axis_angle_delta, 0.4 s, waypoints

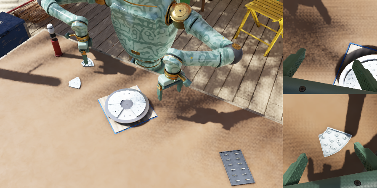R 363 -204 60, 1 1 -100, -82 -58 -1, 96. L 431 350 121, 0 -1 -100, 87 -50 0, 96. Base. Camera 1157 626 976, -57 -34 -75, -51 86 0

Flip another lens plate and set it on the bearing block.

right position: -0.7 -1.3 -0.1; rotation: -0.10 0.15 -0.98 2.4
left position: 0.0 0.0 0.0; rotation: 0.98 0.15 0.09 0.1
